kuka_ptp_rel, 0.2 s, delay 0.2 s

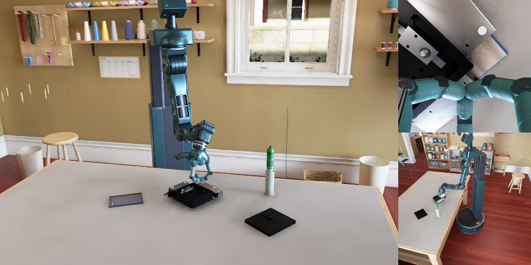R joints -11 7 109 -33 -92 -130, 449 11 818, 0 0 -100, -67 74 0, 1, tips 0 -8 136, 8 4 136, -7 4 136. Torso joints 668. Base. Camera 1950 -385 1548, -92 25 -30, 27 96 -3

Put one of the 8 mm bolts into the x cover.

PTP_REL {A1 -0.15, A2 -0.14, A3 -0.51, A4 -0.04, A5 0.47, A6 0.48}
GRIP(0.0)
